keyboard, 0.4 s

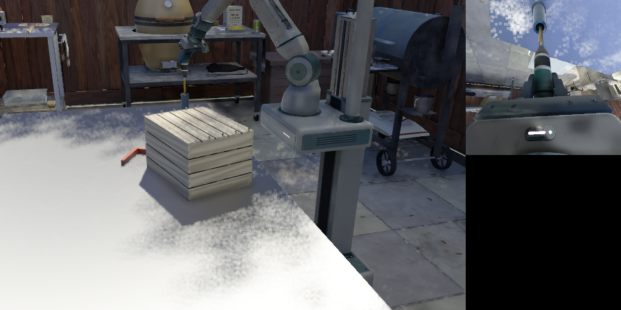R -221 402 2165, -43 82 38, -67 -1 -74, 34. Base. Camera 662, 1 37 93, 100 -2 0

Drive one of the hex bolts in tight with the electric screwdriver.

> d4 r46 s32 q6 x34
